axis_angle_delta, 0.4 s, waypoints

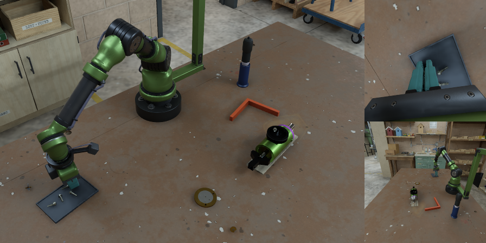R 135 -421 19, -15 12 -98, 98 -13 -16, 7. Camera 884 -635 871, -58 49 -65, 65 76 0

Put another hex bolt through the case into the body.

position: 0.6 0.7 4.0; rotation: 0.69 -0.56 -0.45 1.1; gripper: 0.0
